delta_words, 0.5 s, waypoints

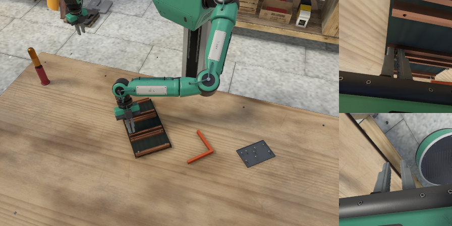R -496 962 1390, 0 100 0, 68 0 74, 18. L -172 1076 787, 16 89 -43, 94 0 34, 6. Base. Camera 1122, 0 77 64, 100 0 0

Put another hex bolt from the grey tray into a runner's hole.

R right 0 tipaway 0 L down 7 close 1
